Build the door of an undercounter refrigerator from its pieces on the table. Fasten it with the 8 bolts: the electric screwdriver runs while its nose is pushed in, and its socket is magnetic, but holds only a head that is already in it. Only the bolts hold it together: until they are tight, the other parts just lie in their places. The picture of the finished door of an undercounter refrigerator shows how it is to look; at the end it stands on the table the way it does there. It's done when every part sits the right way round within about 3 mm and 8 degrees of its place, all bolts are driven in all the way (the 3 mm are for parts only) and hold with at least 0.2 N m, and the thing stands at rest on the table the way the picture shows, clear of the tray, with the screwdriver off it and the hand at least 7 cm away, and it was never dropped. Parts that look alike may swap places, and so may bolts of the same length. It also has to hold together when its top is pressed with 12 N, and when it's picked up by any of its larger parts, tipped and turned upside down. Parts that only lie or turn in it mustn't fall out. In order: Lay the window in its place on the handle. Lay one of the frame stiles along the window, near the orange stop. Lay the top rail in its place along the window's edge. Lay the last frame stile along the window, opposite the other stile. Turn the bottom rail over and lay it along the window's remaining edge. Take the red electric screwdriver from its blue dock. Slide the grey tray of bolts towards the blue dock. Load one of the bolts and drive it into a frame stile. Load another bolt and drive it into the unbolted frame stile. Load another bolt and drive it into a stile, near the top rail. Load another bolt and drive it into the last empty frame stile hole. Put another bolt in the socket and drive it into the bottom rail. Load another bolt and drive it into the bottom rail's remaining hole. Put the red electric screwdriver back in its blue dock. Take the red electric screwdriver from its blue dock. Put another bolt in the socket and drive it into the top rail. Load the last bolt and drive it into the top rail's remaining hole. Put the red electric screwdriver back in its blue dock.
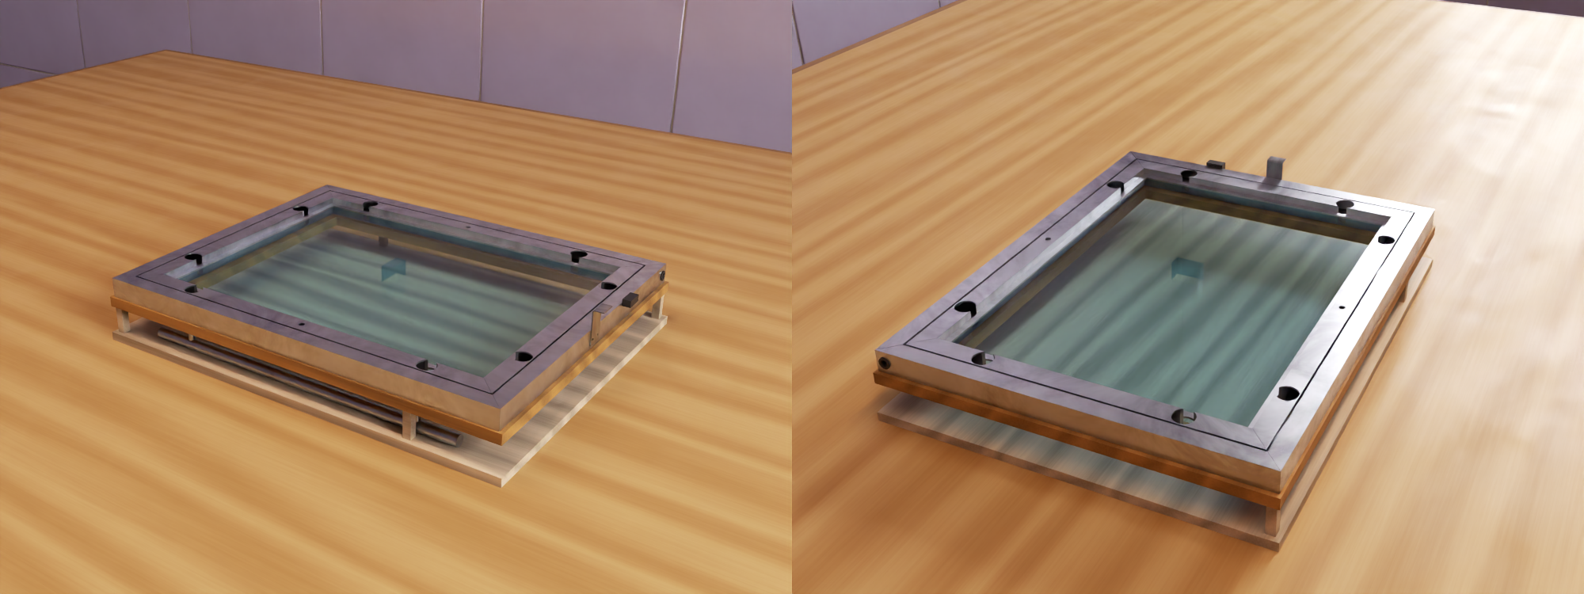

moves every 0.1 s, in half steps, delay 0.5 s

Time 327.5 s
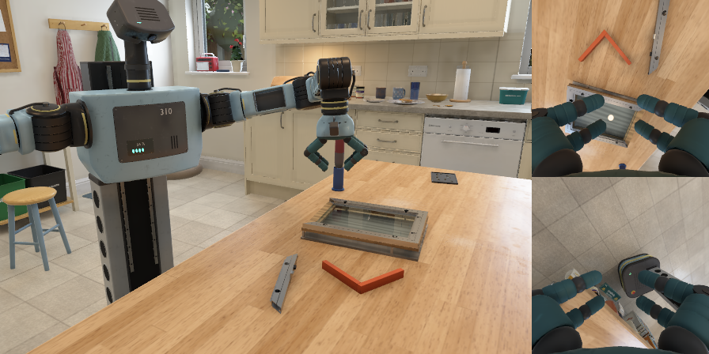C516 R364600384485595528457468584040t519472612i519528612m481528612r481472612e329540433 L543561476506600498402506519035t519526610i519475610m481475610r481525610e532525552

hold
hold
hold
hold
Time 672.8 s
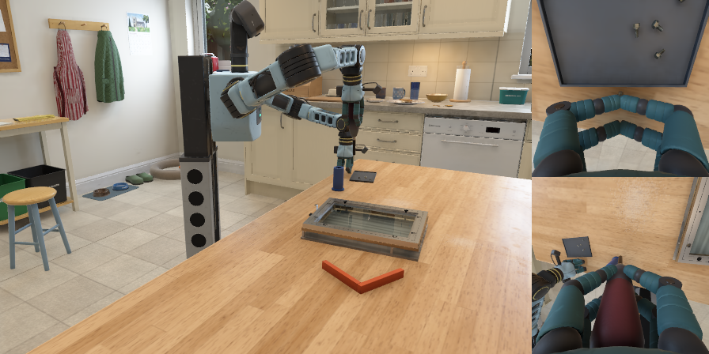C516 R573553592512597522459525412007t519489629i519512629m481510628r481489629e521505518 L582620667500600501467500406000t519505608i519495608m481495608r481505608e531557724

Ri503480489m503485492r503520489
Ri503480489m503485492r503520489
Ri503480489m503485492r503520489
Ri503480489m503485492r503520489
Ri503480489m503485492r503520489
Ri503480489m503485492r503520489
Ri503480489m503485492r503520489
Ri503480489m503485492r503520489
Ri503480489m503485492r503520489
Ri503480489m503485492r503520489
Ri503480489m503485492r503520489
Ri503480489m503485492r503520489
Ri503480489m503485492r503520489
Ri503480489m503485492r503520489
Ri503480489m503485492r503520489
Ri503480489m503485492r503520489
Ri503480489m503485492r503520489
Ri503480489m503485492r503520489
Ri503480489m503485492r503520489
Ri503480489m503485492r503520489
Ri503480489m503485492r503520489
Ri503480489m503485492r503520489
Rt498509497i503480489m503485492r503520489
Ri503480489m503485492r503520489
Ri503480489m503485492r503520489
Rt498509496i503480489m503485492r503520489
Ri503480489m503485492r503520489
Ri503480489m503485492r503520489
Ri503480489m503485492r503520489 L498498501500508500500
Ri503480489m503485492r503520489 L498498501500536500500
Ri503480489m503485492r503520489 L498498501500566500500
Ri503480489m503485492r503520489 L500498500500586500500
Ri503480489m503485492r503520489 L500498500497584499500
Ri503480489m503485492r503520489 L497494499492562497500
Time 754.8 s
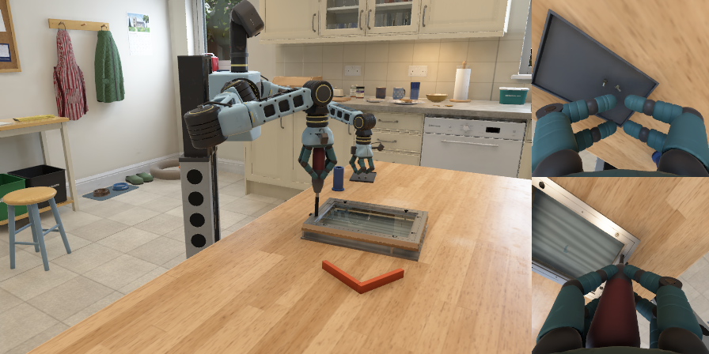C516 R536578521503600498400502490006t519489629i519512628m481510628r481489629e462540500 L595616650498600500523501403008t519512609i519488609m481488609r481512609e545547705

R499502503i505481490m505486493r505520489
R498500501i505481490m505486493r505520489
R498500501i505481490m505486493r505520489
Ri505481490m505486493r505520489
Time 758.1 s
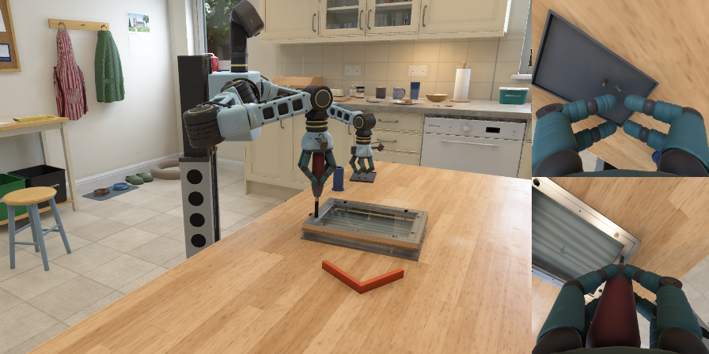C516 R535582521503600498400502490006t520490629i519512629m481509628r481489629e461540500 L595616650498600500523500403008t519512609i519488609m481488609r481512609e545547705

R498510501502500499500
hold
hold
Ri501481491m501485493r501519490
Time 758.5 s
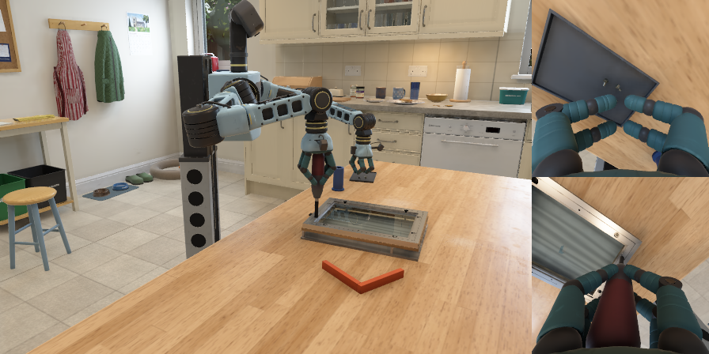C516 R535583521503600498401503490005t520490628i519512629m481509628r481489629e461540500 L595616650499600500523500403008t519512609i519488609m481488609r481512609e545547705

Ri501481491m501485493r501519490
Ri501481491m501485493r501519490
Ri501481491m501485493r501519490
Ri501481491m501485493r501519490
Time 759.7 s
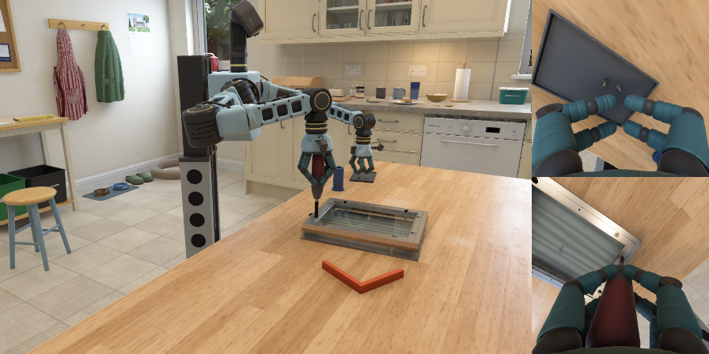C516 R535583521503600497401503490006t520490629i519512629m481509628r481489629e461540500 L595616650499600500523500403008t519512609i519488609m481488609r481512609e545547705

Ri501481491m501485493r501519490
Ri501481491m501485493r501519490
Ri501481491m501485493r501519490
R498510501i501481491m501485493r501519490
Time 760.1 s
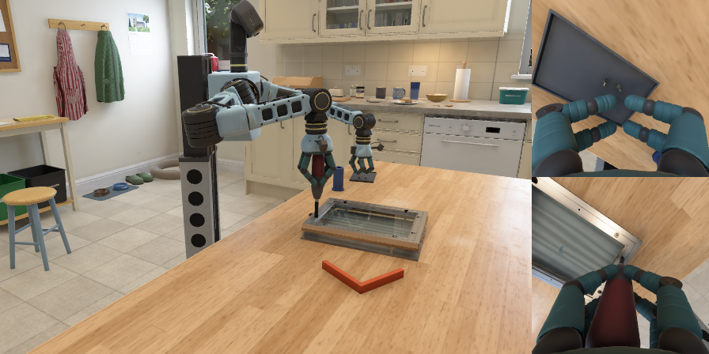C516 R535583521503600497401503490005t520490629i519512628m481509628r481489629e461540500 L595616650499600500523500403008t519512609i519488609m481488609r481512609e545547705

Ri501481491m501485493r501519490
Ri501481491m501485493r501519490
R498512501i501481491m501485493r501519490
Ri501481490m501485493r501519490
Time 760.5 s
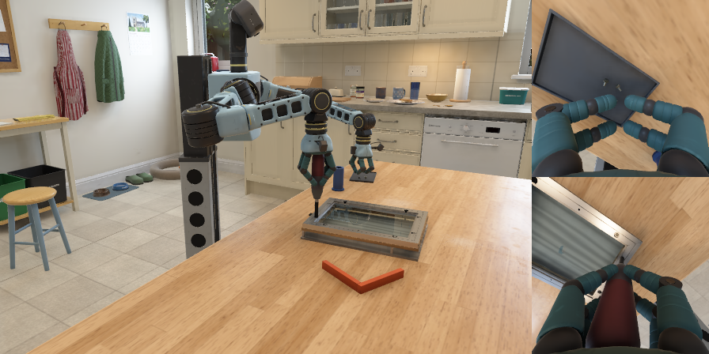C516 R535583521503600498401503490005t520490629i519512628m481509628r481489629e461540500 L595616650499600500523500403008t519512609i519488609m481488609r481512609e545547705

Ri501481490m501485493r501519490
Rt499511495i500483492m500484492
hold
Rm500485492
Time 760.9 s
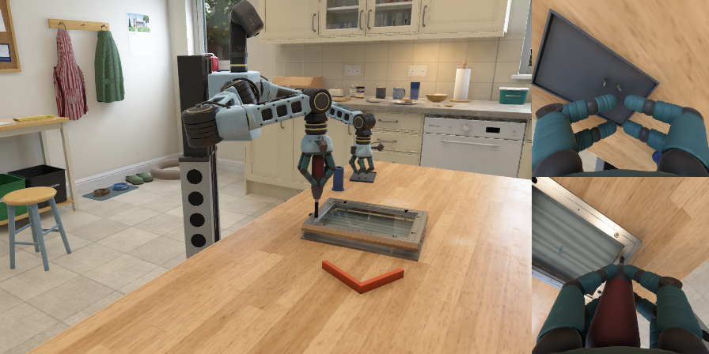C516 R535583521503600498401503490005t520490629i519512628m481509628r481489629e461540500 L595616650499600500523500403008t519512609i519488609m481488609r481512609e545547705

hold
hold
hold
hold
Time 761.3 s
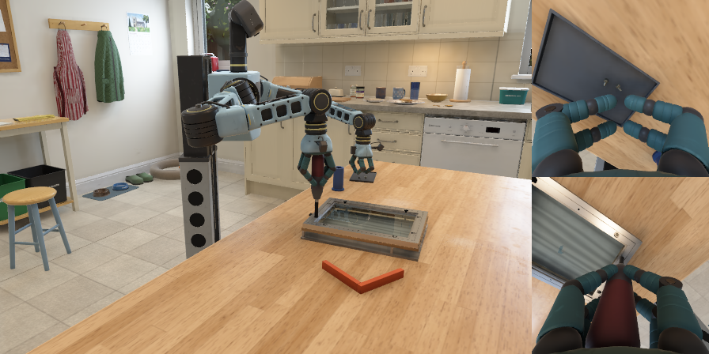C516 R535583521503600498401503489006t520490629i519512628m481509628r481489629e461540500 L595616650499600500523500403008t519512609i519488609m481488609r481512609e545547705

Rt499510496
hold
Rm500486493
hold
Ri500482491
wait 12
Ri501481491
Rm501486493
Ri501481491m501486493r501519490
Ri501481491m501486493r501519490
Ri501481491m501486493r501519490
Ri501481491m501486493r501519490
Rt498509496i501481491m501486493r501519490
Ri501481491m501486493r501519490
Ri501481491m501486493r501519490
Ri501481491m501486493r501519490
Ri501481491m501486493r501519490
Ri501481491m501486493r501519490
Ri501481491m501486494r501519490
Ri501481491m501486494r501519490
Ri501481491m501486494r501519490
Ri501481491m501486493r501519490
Ri501481491m501486493r501519490
Ri501481491m501486493r501519490
Ri501481491m501486493r501519490
Ri501481491m501486493r501519490
Ri501481491m501486493r501519490
Ri501481490m501486493r501519490
Ri501481490m501486493r501520490
Ri501481491m501486494r501520490
Ri501481491m501486494r501520490
Ri501481491m501486494r501520490
Ri501481490m501486493r501520490
Ri501481490m501486493r501520490
Ri501481490m501486493r501520490
Ri501481491m501486494r501520490
Ri501481491m501486494r501520490
Ri501481491m501486494r501520490
Ri501481490m501486493r501520490
Ri501481490m501486493r501520490
Ri501481490m501486493r501520490
Ri501481490m501486493r501520490
Ri501481490m501486493r501520490
Ri501481491m501486494r501520490
Ri501481491m501486494r501520490
Ri501481490m501486493r501520490
Ri501481490m501486493r501520490
Ri501481490m501486493r501520490
Ri501481490m501486493r501520490
Ri501481490m501486493r501520490
Ri501481490m502486493r501520489
Ri501481490m502486493r501520489
Ri501481490m502486493r502520489
Ri502481490m502486493r502520489
Ri502481490m502486493r502520489
Ri502481490m502486493r502520489
Ri502481490m502486493r502520489
Ri502481490m502486493r502520489
Ri502481490m502486493r502520489
Ri502481490m502486493r502520489
Ri502481490m502486493r502520489
Ri502481490m502486493r502520489
Ri502481490m502486493r502520489
Ri502481490m502486493r502520489
Ri502480490m502486493r502520489
R498510501i502480490m502486493r502520489 L500504500
R498506501i502480490m502486493r502520489 L499514498500498500500
R498500501i502480490m502486493r502520489 L499526498
R498492501i502480490m502486493r502520489 L499528498500496500500
R498480501i502480490m502486493r502520489 L497526499
R496466502i502480490m502486493r502520489 L498520501
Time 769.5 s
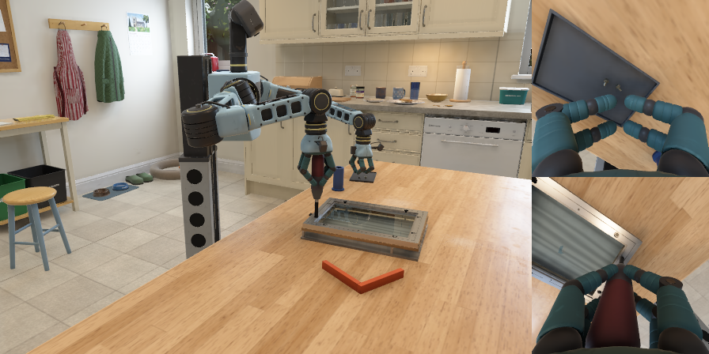C516 R535583521503600498401503490005t520490629i519512628m481509628r481489629e461540500 L595616650499600500523500403008t519512609i519488609m481488609r481512609e545547705

R499450507500498500500i502480490m502486494r502520490 L499516503
R505440520501494497500i502480490m502486494r502520490 L497510504
R518442536501486497500i502480490m502486493r502520489
R533454559505476496500i502480490m502486493r502520489
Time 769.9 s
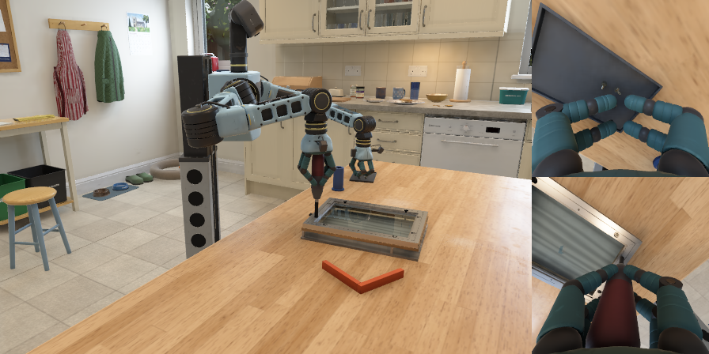C516 R535583521503600498401503490006t520490629i519512628m481509628r481489629e461540500 L595620650498600500524501403008t519512609i519488609m481488609r481512609e545548704

R546464580505466493500i502480490m502486493r502520489 Lt500500501r500501501
R551470595507460492500i502480490m502486493r502520489
R553470603506456490500i502480490m502486493r502520489 Li500499501
R552470606508456489500i502480489m502486493r502520489 Lr500502501
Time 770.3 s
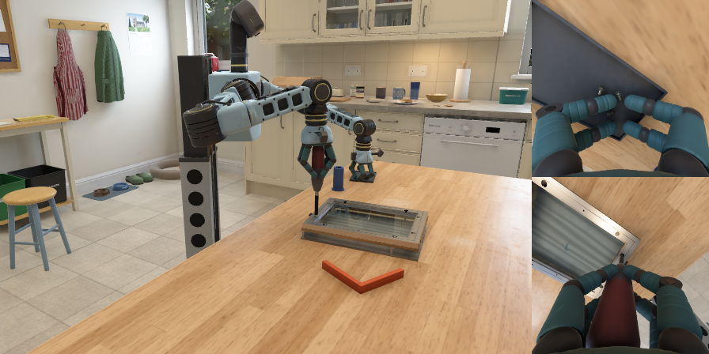C516 R535576522504600498401503488006t520490629i519512628m481509628r481489629e462539500 L595623650498600500525501403008t519512609i519488609m481488609r481511609e545550703

R552468606508456489500i502480489m502486493r502520489
R551468604508456489500i502480489m502486493r502520489 Lm500500501
R550468602508456489500i502480489m502486493r502520489e586446520
R553468603508456489500i502480489m502486493r502520489 Lr500502501
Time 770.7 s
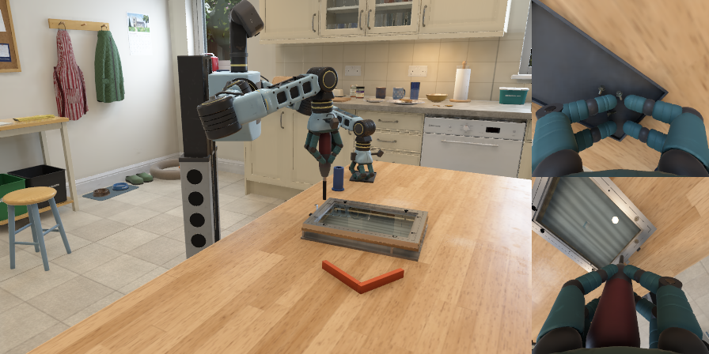C516 R543569534507600502404507472006t520490629i519512628m481509628r481489629e473534498 L595623650498600500525501403007t519512609i519488609m481488609r481511609e545550703

R555466602508456489500i502480489m502486493r502520489 Lt500501501i500499501
R554466605508456489500i502480489m502486493r502520489
R552468606508456489500i502480489m502486493r502520489 Lr500502501
R552468606510456488500i502480489m502486493r502520489
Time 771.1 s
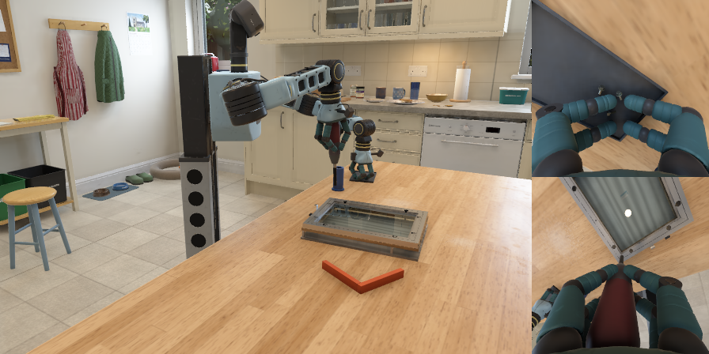C516 R552564552511599508415513448006t520490629i519512628m481509628r481489629e489526498 L595623650499600500525500403007t519512609i519488609m481488609r481511609e545550703

R548470599508458489500i502480489m502487493r502520489 Li500499502r500503502
R542474586509464491500i502480489m502487493r502520489e560474549 Lm500499501
R533480566507472492500i502480489m502487493r502520489
R521488543505482493500i502480489m502487493r502520489
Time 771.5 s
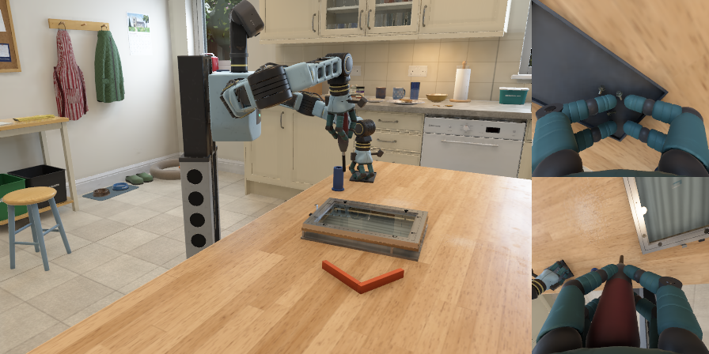C516 R561559569513598515432520429006t520490629i519512628m481509628r481489629e504516504 L595623650499600500525500403007t519512609i519488609m481488609r481512609e545550703

R511492523503490496500i502480489m502487493r502520489
R504496509t498509496i502480489m502487493r502520489 Li500498502
Ri502480489m502487493r502520489
Ri502480489m502487493r502520489 Lt500501502
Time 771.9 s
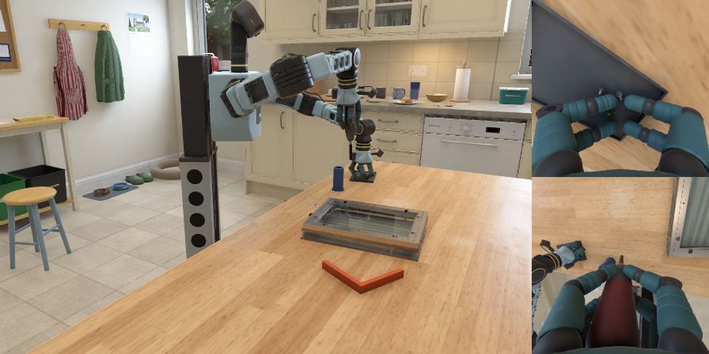C516 R569555586513597522453526416006t520490629i519512628m481509628r481489629e517511513 L595623650499600500525500403007t519512609i519488609m481488609r481512609e545550704

R498498501501500497500i502480489m502487493r502520489 Lm500498501
Ri502480489m502487493r502520489
Ri502480489m502487493r502520489 Lt500501501m500498500
R500496500500500500500i502480489m502487493r502520489 Li500498501
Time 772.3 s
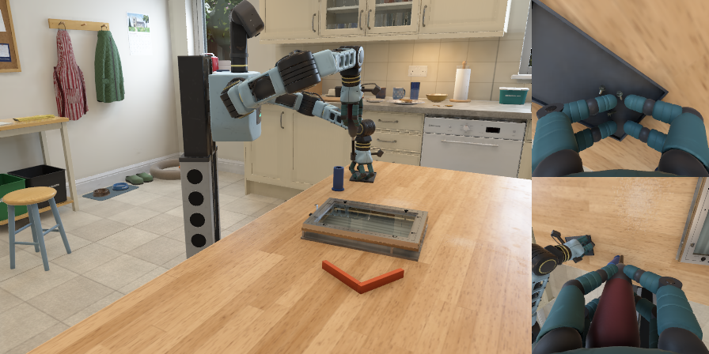C516 R572553592513596525460528413006t520490629i519512628m481509628r481489629e521509516 L595623650499600500525500403007t519512609i519489609m481488609r481512609e545550704

Ri502480489m502487493r502520489 Li500497501m500499500
Ri502480489m502487493r502520489
R498498501i502480489m502487493r502520489 Lm500501500
Ri502480489m502487493r502520489
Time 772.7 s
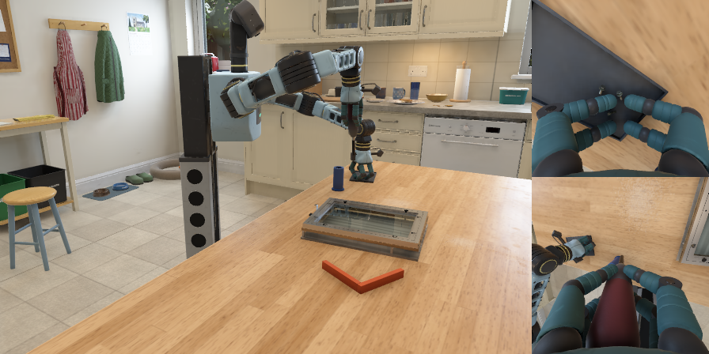C516 R572553592514596526461529413006t520490629i519512628m481509628r481489629e520509516 L595622650499600500525500403007t519512609i519488609m481488609r481512609e545550704

Ri502480489m502487493r502520489
Ri502480489m502487493r502520489 Lr500503502
Ri502480489m502487494r502520489 Li500499501
Ri502480489m502487494r502520489
Ri502480489m502487494r502520489
Ri502480489m502487493r502520489
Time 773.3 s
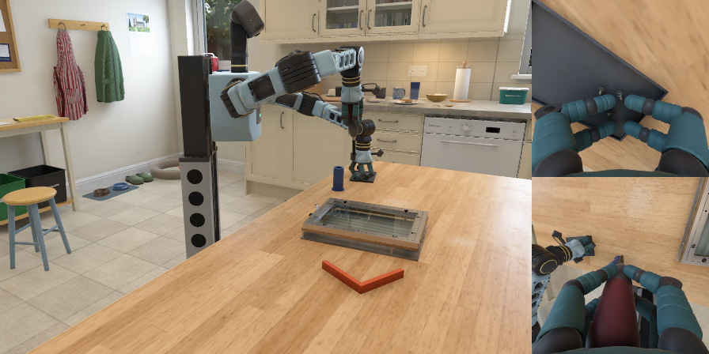C516 R573553592514596525461529413006t520490629i519512628m481509628r481489629e520509516 L595622650499600500525500403008t519512609i519488609m481488609r481512609e545550704

Ri502480489m502487493r502520489 Li500500502
Ri502480489m502487493r502520489
Ri502480489m502487494r502521489
Ri502480489m502487494r502521489
Ri502480489m502487494r502521489 Lt500495500i500505500m500505500r500496501
Ri502479489m502487494r502520489 Lr500495500
Ri502479489m502487494r502520489 Lt500495500i500505500m500505500r500495500
Ri502479489m503487494r502520489 Lt500495500i500505500m500505500r500495500
Ri502479489m503487494r502520489 Lt500499499i500501499m500501499r500499499
Ri502479489m503487494r502520489 Lt500497498i500505497m500505497r500495497
Ri502479489m503487494r502520489
Ri502479489m503487494r502520489
Ri502479489m503487494r502520489 L498500501i500503499
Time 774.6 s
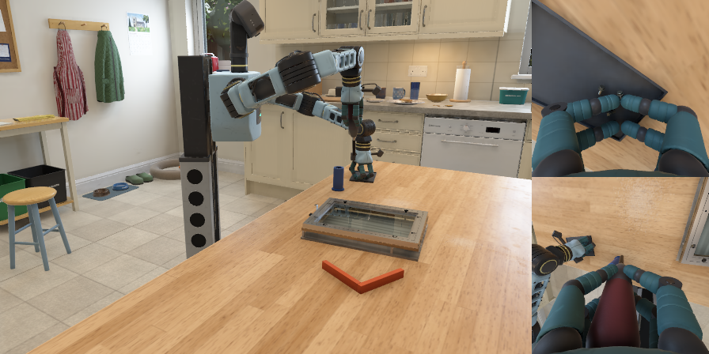C516 R573553592514596526461529413006t520490629i519512628m481509628r481489629e520509516 L595623650499600500525500403000t519508609i519492609m481492609r481508609e545550704

Ri502479489m503487494r502520489 L498498501t500498499i500503498
Ri502479489m503487494r502520489 L498494501t500497499i500504498m500505497r500495497
Ri502479489m503487494r502520489 L498490501i500505497r500494496
Ri502479489m503487494r502520489 L498488501t500497498m500506496
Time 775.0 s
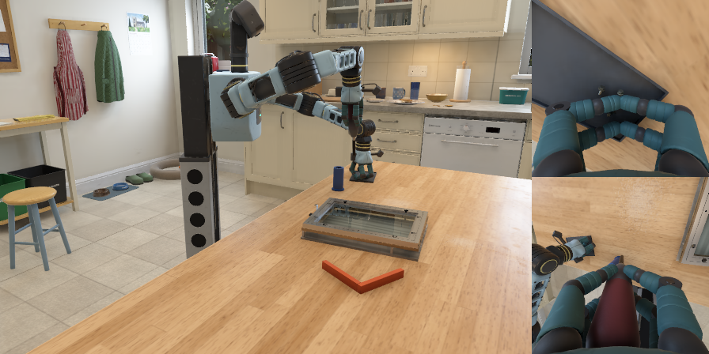C516 R573553592514596526461529413006t520490629i519512628m481509628r481489629e520509516 L595623650498600500525500403000t519505608i519495608m481494608r481506608e545550703

Ri502479489m503487494r502520489 L498486501t500496497i500506495m500507495r500493495
Ri502479489m503487494r502520489 L498486501i500507495m500508495
Ri502479489m503487494r502520489 Lt500495496i500508494r500492494
Ri502479489m503487494r503520489 L498494501m500508494
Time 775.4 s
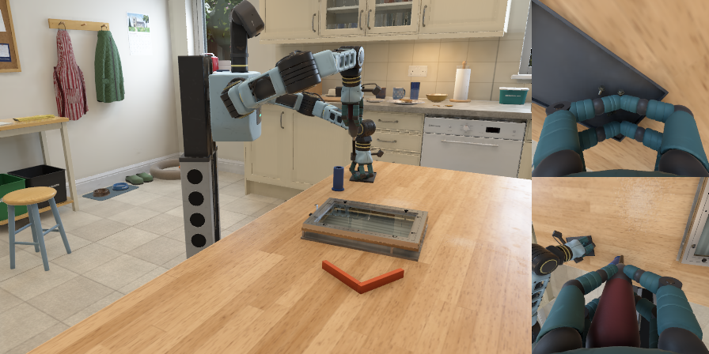C516 R573553592514596526461529413006t520490629i519512628m481509628r481489629e520509516 L595623650498600500525501403000t519505608i519495608m481494608r481506608e545550703

Ri502479489m503487494r503520489 L498496501r500491494
Ri502479489m503487494r503520489
Ri502479489m503487494r503521489
Ri502479489m503487494r503521489
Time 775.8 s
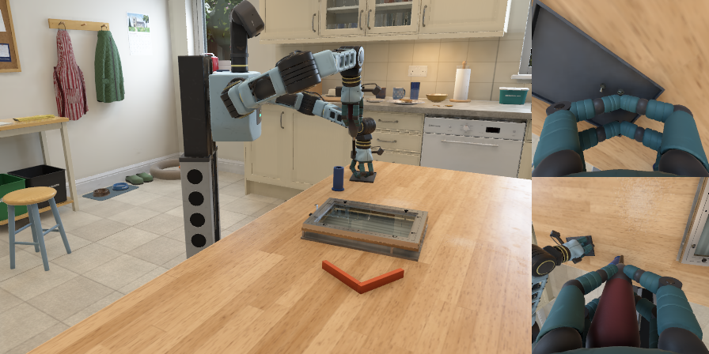C516 R573553592514596526461529413006t519490629i519512628m481509628r481489629e520509516 L595620650498600500525500403000t519505608i519495608m481495608r481506608e545549704

Rt498508497i502479489m503487494r503520489
Ri502479489m503487494r503520489
Ri503479489m503487494r503520489
Ri503479488m503487493r503521488
Ri503479488m503487493r503521488
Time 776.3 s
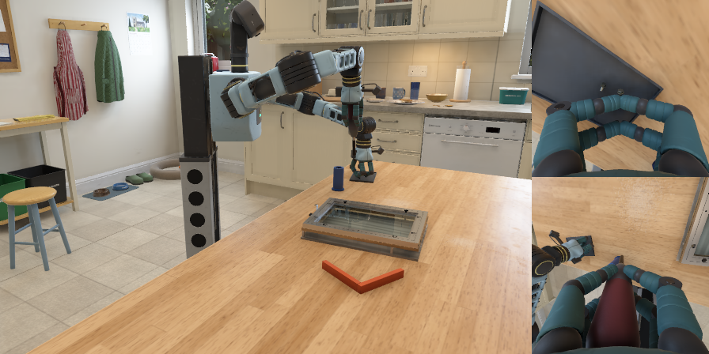C516 R573553592514596526461529413006t519490629i519512628m481509628r481489629e520509516 L595620650498600500525500403000t519505608i519495608m481495608r481505608e545549704

Ri503479488m503487493r503520488
Ri503479488m503487493r503520488
Ri503479488m503487494r503520489
Ri503479488m503487494r503520489
Rt498509496i503479488m503487494r503520489
Ri503479488m503487494r503520489
Ri503479488m503487493r503520489
Ri503479488m503487493r503520489
Ri503479488m503487493r503520489
Ri503479488m503487494r503520489
Ri503479488m503487494r503520489
Ri503479488m503487494r503520489
Ri503479488m503487494r503520489
Ri503479488m503487494r503520489
Ri503479488m503487494r503520489 L493498504500504500500
Ri503479488m503487494r503520489 L484498508500512500500
Ri503479488m503487494r503520489 L470498517500526500500
Ri503479488m503487494r503520489 L453498523500540500500e487492542
Ri503479488m503487494r503520489 L441498529499552498500
Ri503479488m503487494r503520489 L434498533500558500500
Ri503479488m503487494r503520489 L434500534500558500500
Ri503479488m503487494r503520489 L443502530500552500500
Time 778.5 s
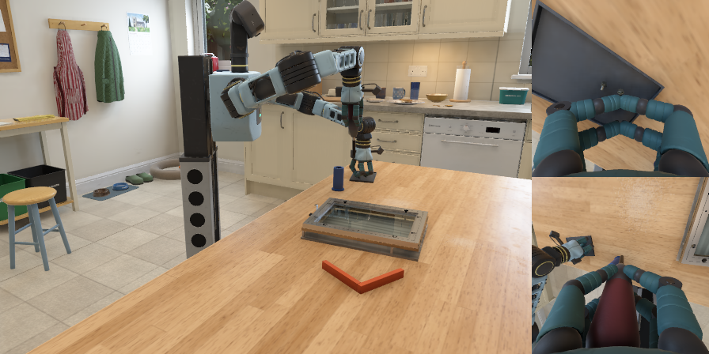C516 R573553592514596526461529413006t519490629i519512628m481509628r481489629e520509516 L594620650498600500522501403000t519505608i519495608m481495608r481505608e545549705

Ri503479488m503487494r503520489 L456506524500542500500
Ri503479488m503487494r503520489 L473514513501526502500
Ri503479488m503487494r503520489 L487516506501514502500
Ri503479488m503487494r503520489 L496512502
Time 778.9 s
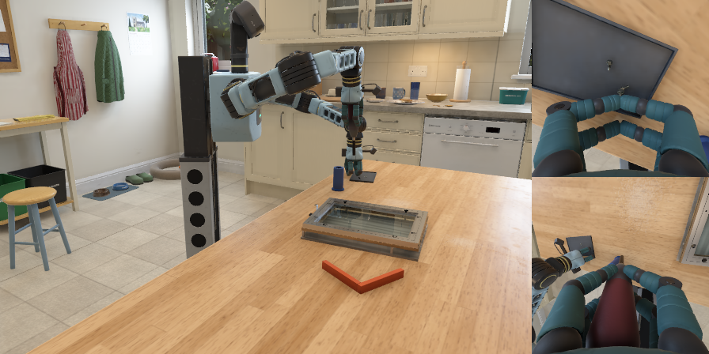C516 R573553592513596526461529413006t519490629i519512628m481510628r481489629e520510516 L586620654500600500495500400000t519505608i519495608m481495608r481505608e541548714

Ri503479488m503487494r503520489
Ri503479488m503487494r503520489
Ri503479488m503487494r503520489
Ri503479488m503487494r503520489
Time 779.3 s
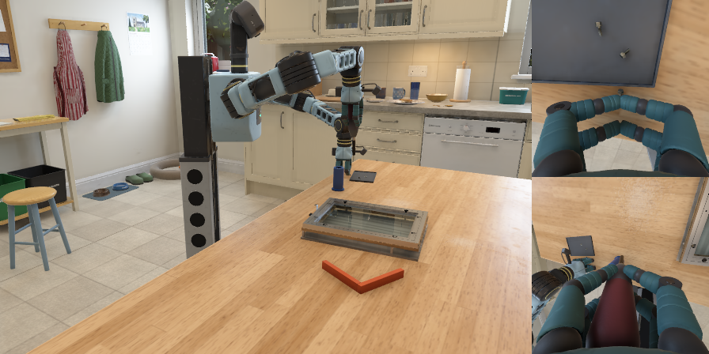C516 R573553592514596526461529413006t519490629i519512628m481510628r481489629e520510516 L578621659500600500469501405000t519505608i519495608m481495608r481505608e538547720

Ri503479488m503487494r503520489
Ri503479488m503487494r503520489
Ri503479488m503487494r503520489
Ri503479488m503487494r503520489
Ri503479488m503487494r503520489
Ri503479488m503487494r503520489
Ri503479488m503487494r503520489 L498500501
Ri503479488m503487494r503520489
Ri503479488m503487494r503520489
Ri503479488m503487494r503520489
Ri503479488m503487494r503520489
Ri503479488m503487494r503520489
Ri503479488m503487494r503520489
Ri503479488m503487494r503520489
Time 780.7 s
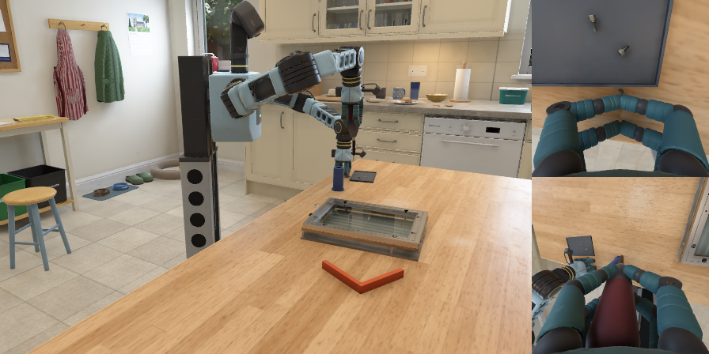C516 R573553592514596525461529413006t519490629i519512628m481510628r481489629e520510516 L578623659499600501467501405000t519505608i519495608m481495608r481505608e538548720

Ri503479488m503487494r503520489
Ri503479488m503487494r503520489
Ri503479488m503487494r503520489
Ri503479488m503487494r503520489
Ri503479488m503487494r503520489
Ri503479488m503487494r503520489
Ri503479488m503487494r503520489
Ri503479488m503487494r503520489
Ri503479488m503487494r503520489
Ri503479488m503487494r503520489
Ri503479488m503487494r503520489
Ri503479488m503487494r503520489 L500498500r500492494
Ri503479488m503487494r503520489
Ri503479488m503487494r503520489 L504500498
Ri503479488m503487494r503520489 L506500499
Ri503479488m503487494r503520489 L506500499
Ri503479488m503487494r503520489 L506498499
Ri503479488m503487494r503520489
Ri503478488m503487494r503520489 L505498497
Ri503478487m503487494r503520489 L505498497
Ri503478487m503487494r503520489
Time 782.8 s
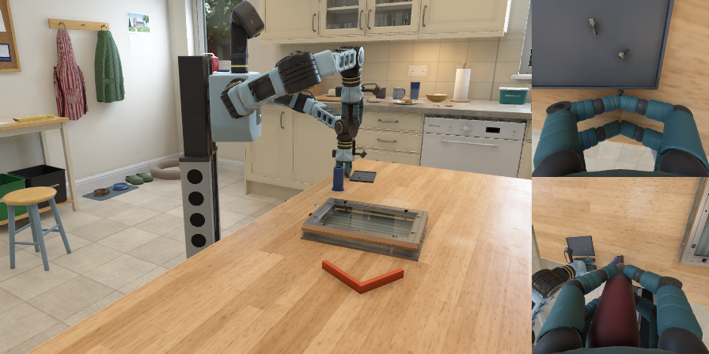C516 R573553592514596525461529413006t519490629i519512628m481510628r481489629e520510516 L579623659499600501467501406000t519505608i519495608m481495608r481505608e538548719

Ri503478487m503487494r503520489
Ri503479487m503487494r503520489
Ri503479487m503487494r503520489
Ri503479488m503487494r503520489
